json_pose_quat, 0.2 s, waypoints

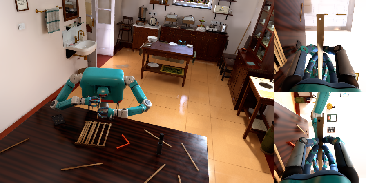R 332 -11 1032, 0 100 1, 71 -1 70, 14, tips 0 -13 121, 15 0 122, 0 15 122, -15 0 122. L 493 2 1031, -1 -100 0, 71 -1 70, 17, tips 0 15 122, 15 0 122, 0 -15 122, -15 0 122. Base. Camera 1946 164 2069, -87 9 -49, 5 100 8
{"right": {"position": [0.332, -0.011, 1.032], "rotation": [0.272, -0.271, -0.649, -0.656], "gripper": 0.014, "thumb": [0.000, -0.013, 0.121], "index": [0.015, 0.000, 0.122], "middle": [0.000, 0.015, 0.122], "ring": [-0.015, 0.000, 0.122]}, "left": {"position": [0.493, 0.002, 1.031], "rotation": [0.650, 0.655, 0.269, -0.276], "gripper": 0.017, "thumb": [0.000, 0.015, 0.122], "index": [0.015, 0.000, 0.122], "middle": [0.000, -0.015, 0.122], "ring": [-0.015, 0.000, 0.122]}, "base": [0.000, 0.000, 0.000]}

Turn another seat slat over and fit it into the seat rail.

{"right": {"rotation": [0.272, -0.272, -0.649, -0.656], "gripper": 0.048, "thumb": [0.000, -0.030, 0.123], "index": [0.030, 0.000, 0.123], "middle": [0.000, 0.030, 0.123], "ring": [-0.030, 0.000, 0.123]}, "left": {"position": [0.493, 0.003, 1.031], "rotation": [0.651, 0.656, 0.272, -0.269], "gripper": 0.002, "thumb": [0.000, 0.001, 0.113], "index": [-0.008, 0.000, 0.108], "middle": [0.000, 0.008, 0.108], "ring": [0.008, 0.000, 0.108]}}
